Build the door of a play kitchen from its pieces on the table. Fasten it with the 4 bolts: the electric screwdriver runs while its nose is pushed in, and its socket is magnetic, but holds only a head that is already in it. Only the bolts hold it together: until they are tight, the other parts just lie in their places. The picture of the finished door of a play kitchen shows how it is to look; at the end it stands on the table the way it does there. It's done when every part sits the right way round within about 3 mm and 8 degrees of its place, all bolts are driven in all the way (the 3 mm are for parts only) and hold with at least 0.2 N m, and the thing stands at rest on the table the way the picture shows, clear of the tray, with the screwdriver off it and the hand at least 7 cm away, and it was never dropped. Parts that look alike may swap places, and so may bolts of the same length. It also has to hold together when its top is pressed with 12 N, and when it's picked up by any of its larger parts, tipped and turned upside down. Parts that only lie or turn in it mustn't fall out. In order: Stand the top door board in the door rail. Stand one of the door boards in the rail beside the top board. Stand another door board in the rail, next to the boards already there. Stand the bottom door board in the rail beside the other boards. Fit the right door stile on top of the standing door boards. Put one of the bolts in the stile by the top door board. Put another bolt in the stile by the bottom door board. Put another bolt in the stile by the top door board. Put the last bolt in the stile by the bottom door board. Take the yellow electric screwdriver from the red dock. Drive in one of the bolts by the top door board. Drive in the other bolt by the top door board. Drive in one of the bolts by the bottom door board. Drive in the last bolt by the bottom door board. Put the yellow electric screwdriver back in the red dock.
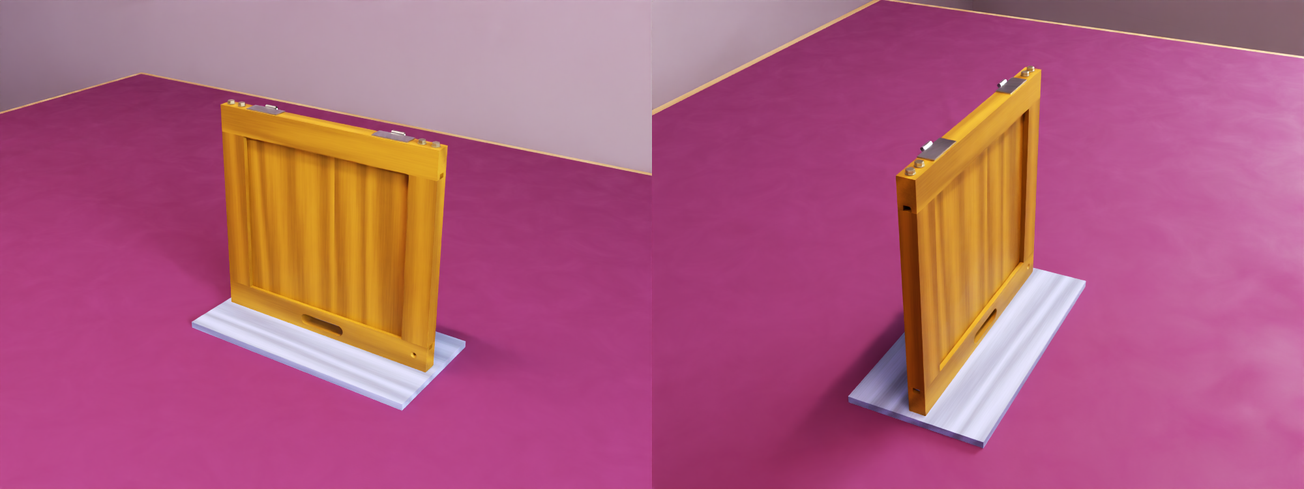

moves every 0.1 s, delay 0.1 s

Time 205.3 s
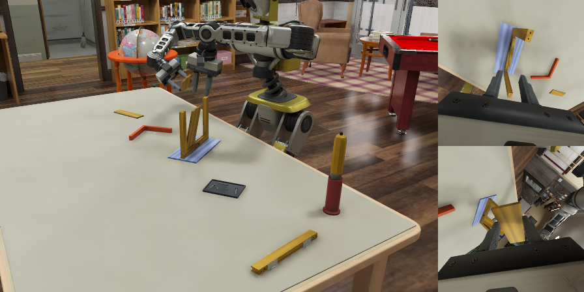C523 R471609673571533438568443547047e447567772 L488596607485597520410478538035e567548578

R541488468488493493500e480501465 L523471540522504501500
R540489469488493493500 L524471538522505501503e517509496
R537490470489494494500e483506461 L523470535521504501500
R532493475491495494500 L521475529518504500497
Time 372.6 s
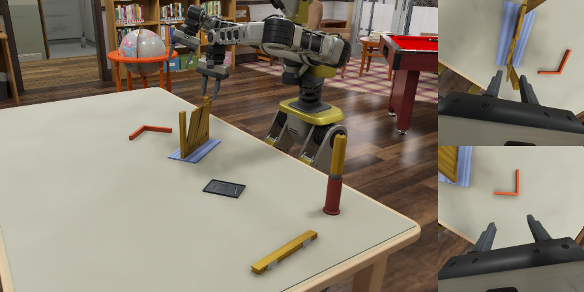C523 R458589679464591478407463504066e496561757 L494604618483598506410482539036e547539557

L521488465497499502500
L524489460496499503500
L524488458495499503500e540492475
L524487456495499503500
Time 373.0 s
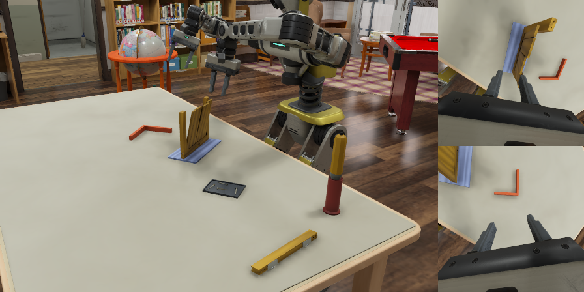C523 R458589678464591478407463504066e496561757 L501599605480598502410480538036e558537548

L523486455496499503500
L522488455496499503500
L523489457495499503500
L523489458495499503500e546504486
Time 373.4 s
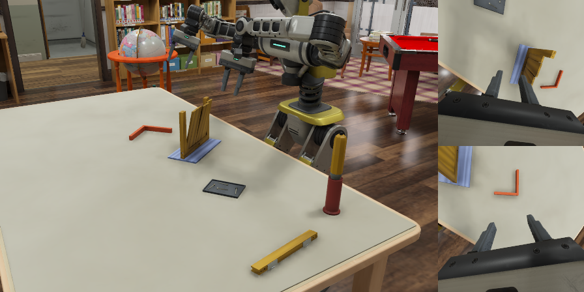C523 R458589678464591478407463504066e496561757 L513593583474596495410478538036e582538536

L523488457496498503500
L524487458496498503500
L526487459495499503500
L526488458495499503500
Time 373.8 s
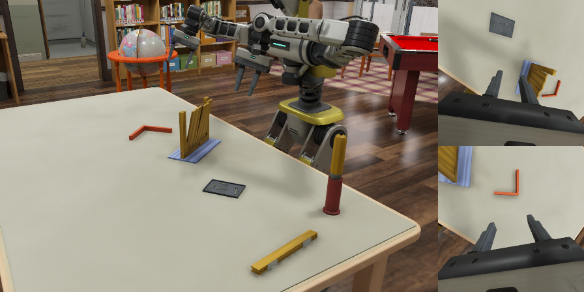C523 R458589678464591478407464504066e496561757 L523587565469594488411476538036e603543533

L525488457496499503500
L523489459496499503500
L520490463496498503500
L516493472496498502500
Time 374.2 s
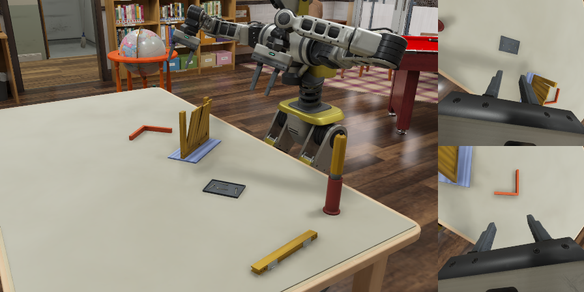C523 R458589679464591478407464504066e496561757 L534582547465592482412473538036e620552533

L511496481
L506498490
hold
hold
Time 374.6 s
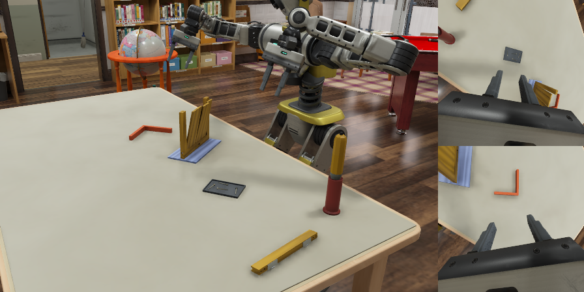C523 R458589679464591478407463504066e496561757 L538581540464591479411473538036e624554534

hold
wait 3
R500503500 L500503500
R500508500e501507501 L500508500
R500512500e500513500 L500512500
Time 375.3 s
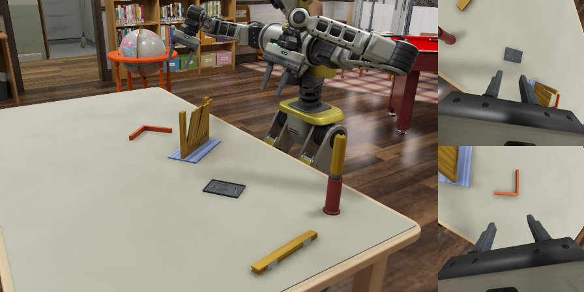C523 R458589678464591478407463504066e496561757 L538581540464591479411473538036e624554534

R500510500 L500510500
hold
hold
hold
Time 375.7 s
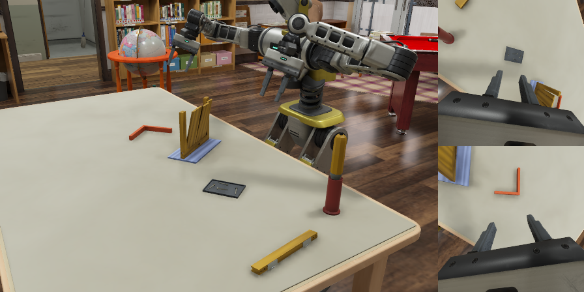C523 R458593679463591478407463504066e496564757 L538585540464591479411473538036e624558534

hold
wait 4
R500500501 L499500500 B499500496
R500500505500501500500 L495500501500501501500 B498500488
R502500511500503500500 L490500504500503501500 B496500478
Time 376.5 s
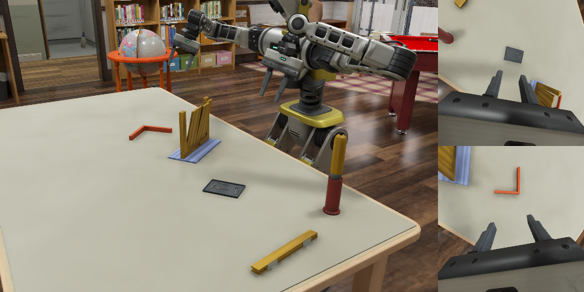C523 R459593681463591479407463506066e498564759 L536585541463591480412473539036e622557534

R503500516500504500500 L486500507499504500500 B494500468
R504500518500504500500 L483500509499504500500 B493500458
R505500519500504500500 L483500509500504500500 B491501450
R506500517500504500500 L484500509500504500500 B490501443
